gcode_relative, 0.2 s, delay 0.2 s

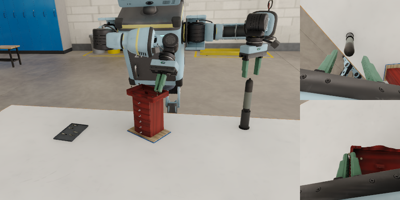R 524 111 231, 62 -17 -77, -26 -97 0, 6. L 380 487 263, 0 0 -100, 64 -77 0, 62. Base. Camera 1449 275 575, -90 -20 -38, -20 98 -4

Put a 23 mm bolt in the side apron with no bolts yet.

T1 G91 G1 X-0.3 Y-0.1 Z0.9 A0.0 B0.0 C0.0 S0.3
